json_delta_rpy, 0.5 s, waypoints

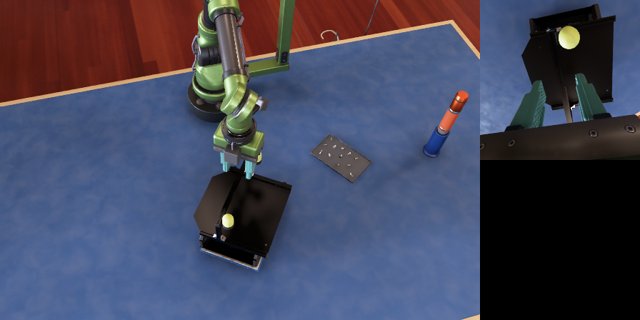R 399 -32 220, -1 0 -100, 59 81 -1, 44. Camera 962 -178 1086, -55 15 -82, 26 97 0

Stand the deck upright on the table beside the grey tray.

{"arm": {"position": {"x": 24.4, "y": -17.3, "z": -38.2}, "rotation": {"roll": 0.3, "pitch": -0.3, "yaw": 0.0}, "grip": 0.31}}
